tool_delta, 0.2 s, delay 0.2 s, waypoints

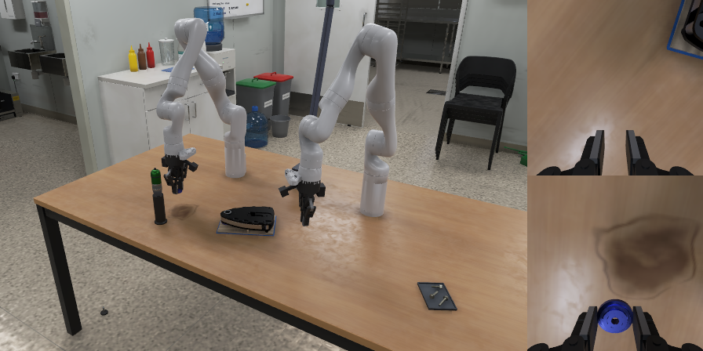R -340 761 1563, 0 100 0, -40 0 -92, 32. L 139 733 1272, -5 100 -1, -17 0 99, 20. Camera 844, 0 42 91, 100 0 0

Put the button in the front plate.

R602475494500500494497 L435422500501492493500
